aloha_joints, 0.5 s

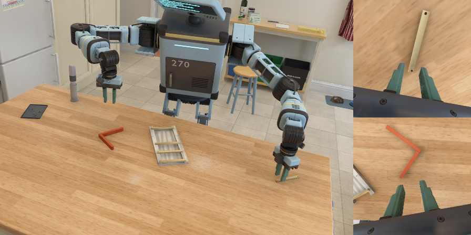R joints 118 72 -99 122 89 -85 47, 404 -341 942, 0 0 -100, 6 -100 0, 30. L joints 86 45 -69 53 74 -80 -56, 587 470 792, 0 0 -100, 88 47 0, 30. Torso joints 436. Base. Camera 1777 118 1665, -87 -9 -48, -14 99 8
[1.499, 0.791, -1.196, 0.923, 1.294, -1.392, -0.986, 0.27, 2.054, 1.253, -1.723, 2.135, 1.555, -1.489, 0.821, 0.27, 0.436, 0.000, 0.000, 0.000]

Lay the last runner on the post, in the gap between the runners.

[1.482, 0.775, -1.195, 0.895, 1.289, -1.368, -0.998, 0.27, 2.054, 1.253, -1.723, 2.135, 1.555, -1.489, 0.821, 0.27, 0.436, 0.000, 0.000, 0.000]
